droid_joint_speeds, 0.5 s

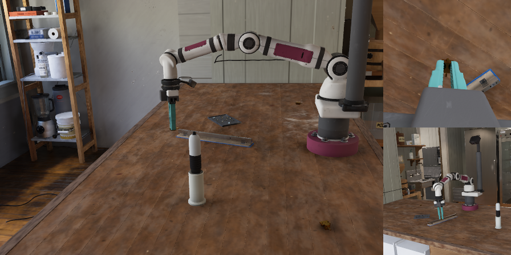R joints -2 68 39 -22 87 -50, 565 35 81, 0 6 -100, 43 -90 -5, 11. Camera 206 1356 516, 20 -93 -31, -98 -20 -4

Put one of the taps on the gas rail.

[0.20, -0.02, 0.03, 0.03, -0.03, -0.89, 0.91]
